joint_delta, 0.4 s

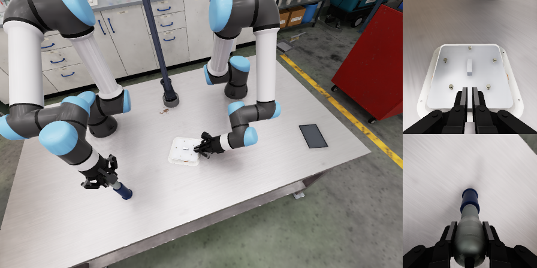R joints -6 -3 117 114 89 -46, 505 -333 189, 0 0 -100, 64 -77 0, 34. L joints 8 24 124 122 39 57, 411 44 37, -39 -73 -56, -88 48 0, 6. Camera 871 -69 829, -56 16 -81, 33 94 -4

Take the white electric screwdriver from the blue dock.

R500498496493500500486 L502504502514504506502
